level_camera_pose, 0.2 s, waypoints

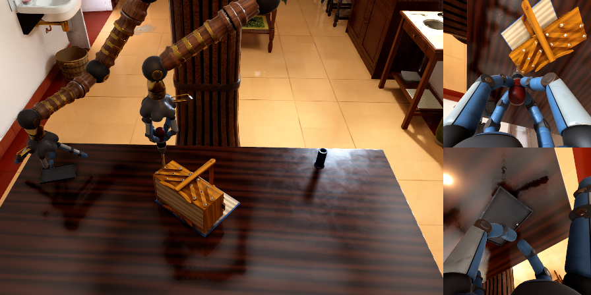R -742 1167 1221, -2 98 21, -14 -21 97, 10, tips 0 -15 163, 144 0 160, 0 15 163, -146 0 157. L -211 884 1072, -3 100 4, 88 5 -48, 28, tips 0 23 177, 22 0 177, 0 -24 178, -24 0 178. Base. Camera 1982, 1 66 75, 100 -2 0
R315792555498598521486479597010t500500500i500500500m500500500r500500500 L447721518497600504588505452028t500500500i500500500m500500500r500500500 B500500500

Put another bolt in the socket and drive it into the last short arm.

R315792555498598521486479597011i503500497 L447722518497600504588505452013t503473483i461500471m500542469r535500476
